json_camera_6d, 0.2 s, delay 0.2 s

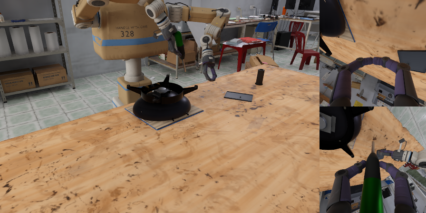R 104 -270 1183, 53 70 48, 37 -70 62, 26, tips 0 -22 146, 0 21 146. L 278 -136 1308, 6 97 -24, 70 13 70, 0, tips 0 7 130, 0 -6 131. Base. Camera 542, 0 -90 -43
{"right": {"position": [0.104, -0.270, 1.183], "rotation": [-0.766, 0.151, 0.625, 0.367, -0.696, 0.617], "gripper": 0.026, "thumb": [0.000, -0.022, 0.146], "index": [0.000, 0.021, 0.146]}, "left": {"position": [0.278, -0.136, 1.308], "rotation": [-0.714, 0.204, 0.670, 0.698, 0.130, 0.704], "gripper": 0.000, "thumb": [0.000, 0.007, 0.130], "index": [0.000, -0.006, 0.131]}, "base": [0.000, 0.000, 0.000]}

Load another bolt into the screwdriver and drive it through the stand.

{"right": {"position": [0.103, -0.271, 1.182], "rotation": [-0.766, 0.151, 0.625, 0.367, -0.695, 0.618], "gripper": 0.012, "thumb": [0.000, 0.006, 0.133], "index": [0.000, -0.017, 0.125]}, "left": {"position": [0.229, -0.144, 1.303], "rotation": [-0.366, 0.381, 0.849, 0.921, 0.281, 0.270], "gripper": 0.000, "thumb": [0.000, 0.004, 0.129], "index": [0.000, -0.001, 0.127]}, "base": [0.000, 0.000, 0.000]}
